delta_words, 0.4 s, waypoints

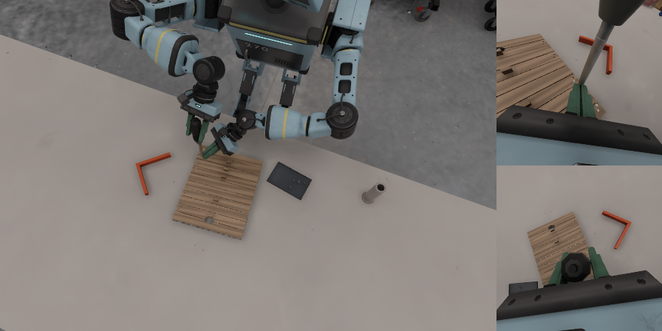R -130 811 492, -24 84 -49, -89 0 45, 35. L -113 982 508, -73 56 -38, -47 -1 88, 2. Base. Camera 1811, 4 90 43, 100 -5 0

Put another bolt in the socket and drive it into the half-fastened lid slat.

R away 1 tipaway 0 close 35 L near 2 close 2 B500500500
